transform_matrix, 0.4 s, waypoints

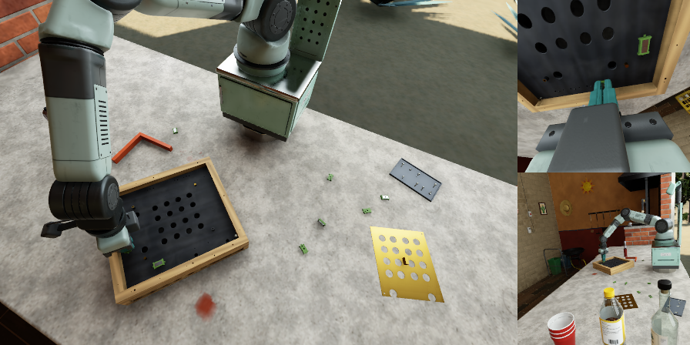R 585 -88 70, 10 -8 -99, 60 80 0, 6. Camera 604 231 644, -51 -19 -84, -44 89 6
matrix: -0.791 0.604 0.101 0.585 0.599 0.797 -0.076 -0.088 -0.126 0.001 -0.992 0.070; gripper: 0.006

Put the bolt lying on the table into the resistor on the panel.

matrix: -0.773 0.604 0.194 0.584 0.585 0.797 -0.151 -0.086 -0.246 -0.003 -0.969 0.068; gripper: 0.000
